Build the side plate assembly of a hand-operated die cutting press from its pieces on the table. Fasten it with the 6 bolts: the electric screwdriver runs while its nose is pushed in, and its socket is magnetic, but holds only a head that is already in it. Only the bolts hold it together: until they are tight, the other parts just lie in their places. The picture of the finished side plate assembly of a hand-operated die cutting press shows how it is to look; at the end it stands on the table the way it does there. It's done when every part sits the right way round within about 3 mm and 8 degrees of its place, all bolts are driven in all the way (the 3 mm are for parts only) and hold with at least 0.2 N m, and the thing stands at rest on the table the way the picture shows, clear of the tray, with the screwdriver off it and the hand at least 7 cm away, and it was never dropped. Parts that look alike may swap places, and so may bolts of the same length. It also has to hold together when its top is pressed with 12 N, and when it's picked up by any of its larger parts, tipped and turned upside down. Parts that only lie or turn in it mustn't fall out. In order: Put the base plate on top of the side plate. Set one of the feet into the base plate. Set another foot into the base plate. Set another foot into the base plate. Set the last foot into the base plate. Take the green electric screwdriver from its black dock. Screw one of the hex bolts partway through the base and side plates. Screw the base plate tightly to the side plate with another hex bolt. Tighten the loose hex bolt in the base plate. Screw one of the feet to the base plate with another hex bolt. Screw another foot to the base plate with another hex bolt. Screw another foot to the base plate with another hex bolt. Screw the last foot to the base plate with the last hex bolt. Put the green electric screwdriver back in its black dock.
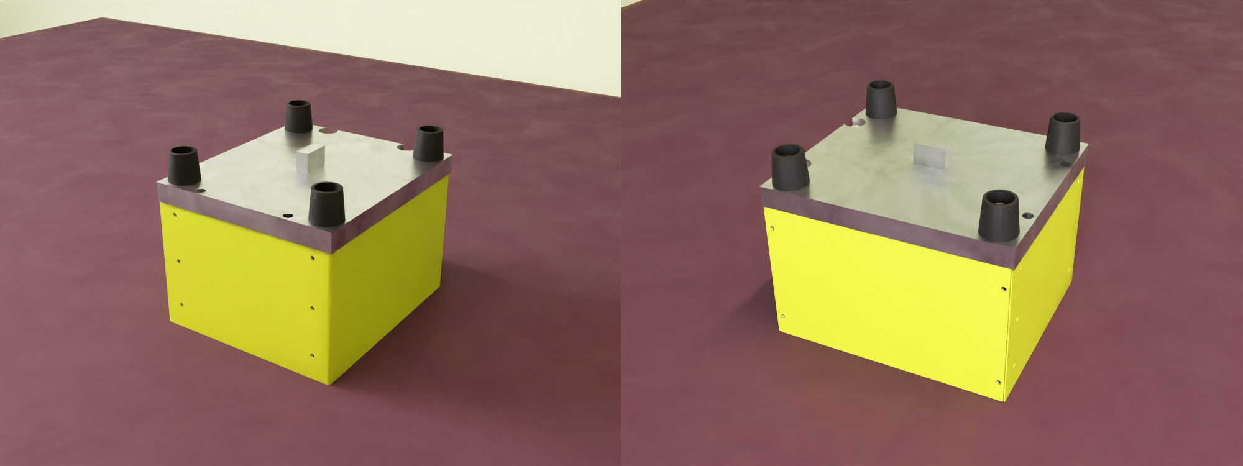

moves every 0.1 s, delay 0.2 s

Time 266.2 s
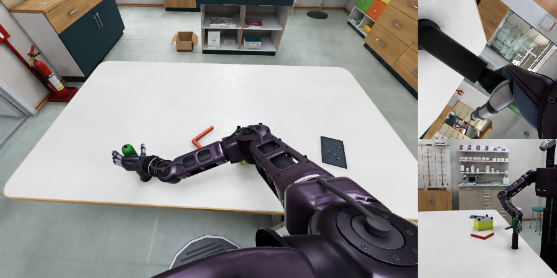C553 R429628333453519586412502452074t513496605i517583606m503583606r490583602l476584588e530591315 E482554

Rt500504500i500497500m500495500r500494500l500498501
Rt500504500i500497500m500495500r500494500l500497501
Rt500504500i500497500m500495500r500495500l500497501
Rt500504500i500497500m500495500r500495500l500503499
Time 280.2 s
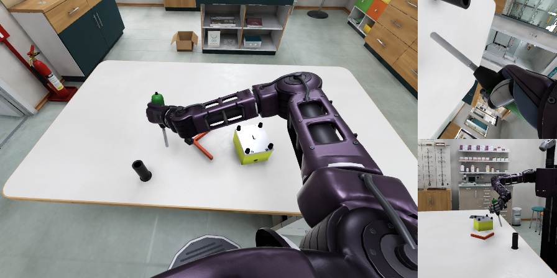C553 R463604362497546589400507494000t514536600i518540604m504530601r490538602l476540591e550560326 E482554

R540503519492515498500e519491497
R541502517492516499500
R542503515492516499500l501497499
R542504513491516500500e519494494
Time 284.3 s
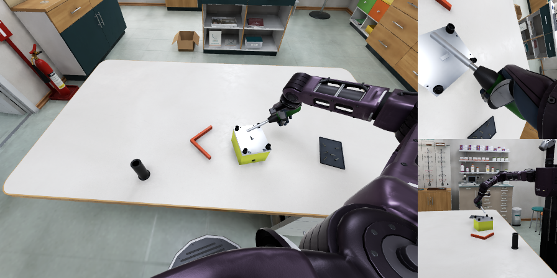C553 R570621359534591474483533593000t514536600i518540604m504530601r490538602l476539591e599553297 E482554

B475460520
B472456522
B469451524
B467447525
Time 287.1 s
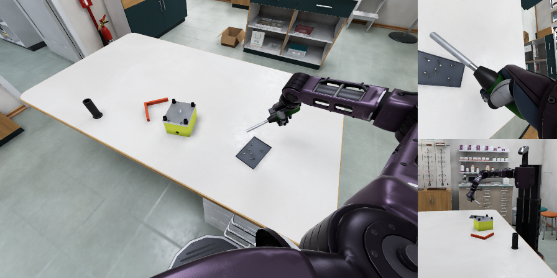C553 R569621359534591474483533593000t514536600i518540604m505530600r490538602l476540591e597553297 E482554

hold
hold
hold
hold
hold
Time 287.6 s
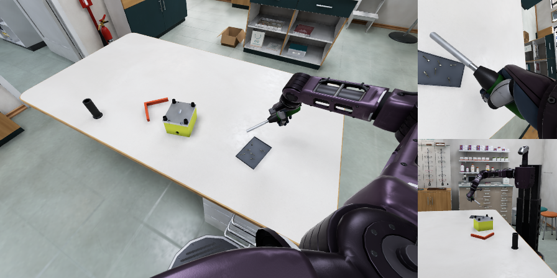C553 R569621359534591474483533593000t514536600i518540604m505530600r490538602l476540591e597553297 E482554

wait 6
R499501499
R500506499l500498499
R502513498
R503521497
R504529497
R505536499500501501500l499498500
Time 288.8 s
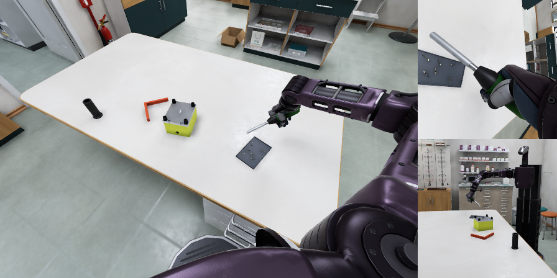C553 R570625359534591474483533593000t514536600i518540604m505530600r490538602l477540590e596555298 E482554

R506537500
R506534499
R505526499501500500500
R503517499
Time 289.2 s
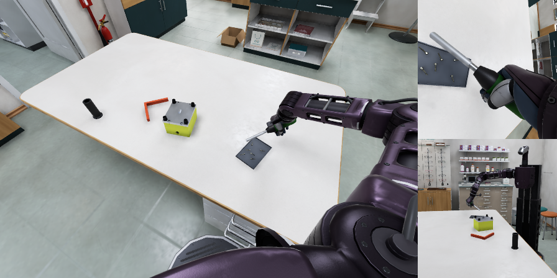C553 R572640358533591473484533593000t514536600i518540604m505530600r490538602l476540591e594560300 E482554

R501509499
Ri496471480
hold
hold
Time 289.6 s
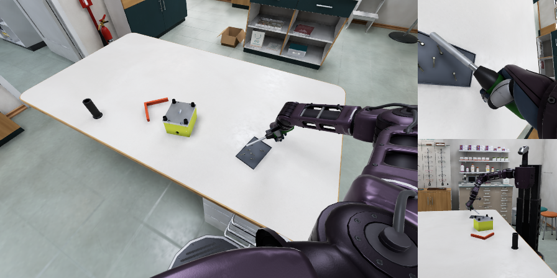C553 R573647358533591474484533593000t514536600i518540604m505530600r490538602l476540591e593562301 E482554

hold
hold
hold
hold
Rl500497499
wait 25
R499499499
R499500498
R500501498
R500502497
R500503497
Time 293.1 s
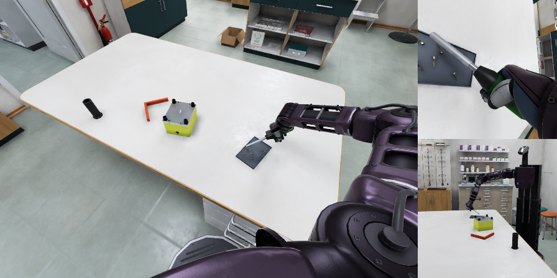C553 R573648358533591474484533593000t514536600i518540604m505530600r490538602l476540591e593562301 E482554

R500503497
R500503497
R500503497
R500504497
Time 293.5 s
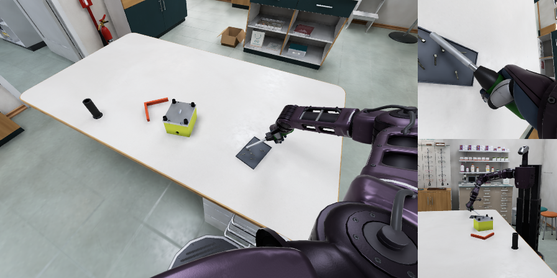C553 R574649357533591474484533593000t514536600i518540604m505530600r490538602l476540591e593563301 E482554

R500504497
R500504497
R500504497
R500504497
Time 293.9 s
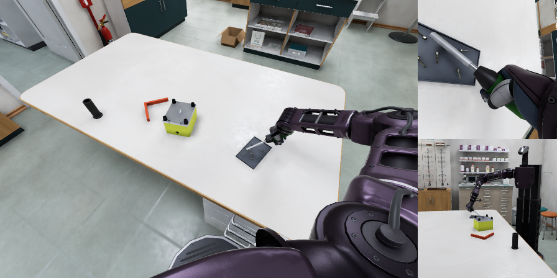C553 R574652357533591474484533593000t514536600i518540604m505530600r490538602l476540591e592564300 E482554

R500503497
R500503497l499498499
R499504498
R499504499
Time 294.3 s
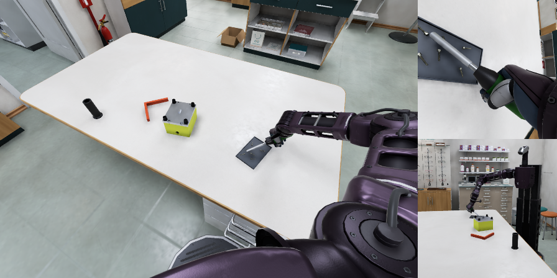C553 R575654356533591474484533593000t514536600i518540604m505530600r490538602l477540591e592565300 E482554

R498503499
R498502499
R498501499
R498500499
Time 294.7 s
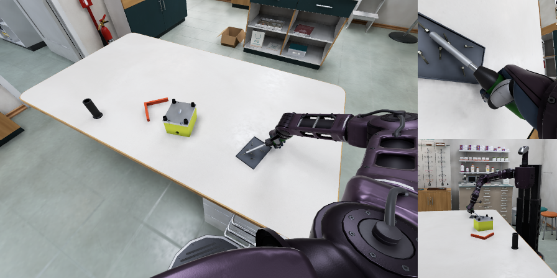C553 R574656355533591474484533593000t513536600i518540604m505530600r490538602l477540590e591566301 E482554

R497499499
hold
Ri496471479
hold
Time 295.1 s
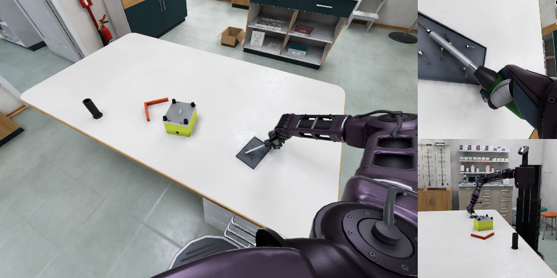C553 R574657355533591474484533593000t513536600i518540604m505530600r490538602l476540590e591566301 E482554

Ri496470478
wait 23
R499498498
R498498498
R497498498
R495499497500499500500e498498503
R493499497
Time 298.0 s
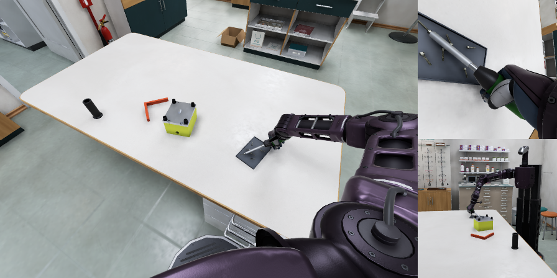C553 R573656355533591474484533593000t513536600i518539604m505530600r490538602l476540590e591566301 E482554

R490498497l498498500
R490499497
R490498499500498500500
R491498501500497500500l499497499
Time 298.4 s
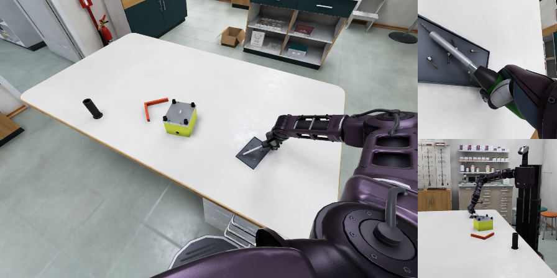C553 R570657354533591474483533593000t513536600i518539604m505529600r490538602l476541591e591566302 E482554

R493498504501496500500
R495498505501496500500l500497499
R495498505500495500500
R496499505500495500500
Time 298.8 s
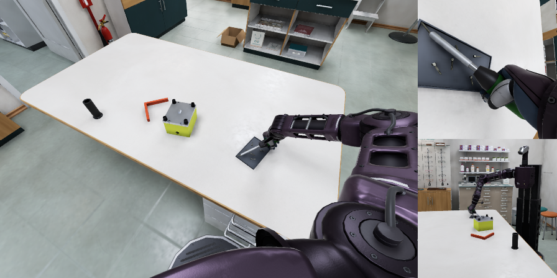C553 R568657356534591476478532592000t513536600i518539604m505529600r490538602l476541591e589566303 E482554

R496499505500496500500
R496499504500496500500
R496498504501496499500
R496498504501496499500
